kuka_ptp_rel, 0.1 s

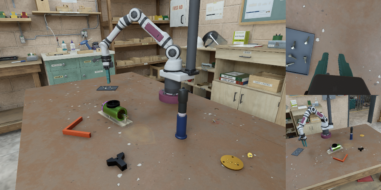R joints 51 41 91 -14 57 143, 285 -341 89, 0 1 -100, 49 87 1, 21. Camera 679 774 408, -48 -80 -35, -85 52 -3

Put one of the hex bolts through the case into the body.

PTP_REL {A1 2.30, A2 2.60, A3 -4.52, A4 -0.90, A5 2.58, A6 0.22}
